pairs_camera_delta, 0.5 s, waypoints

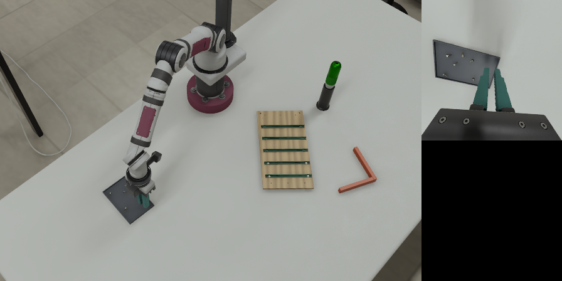R -206 190 1436, -3 59 81, 79 51 -34, 10. Camera 1345, 0 -55 -83

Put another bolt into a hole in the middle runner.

position x=-63 y=+12 z=+0 rotation rx=-0.7 ry=-7.0 rz=-9.0
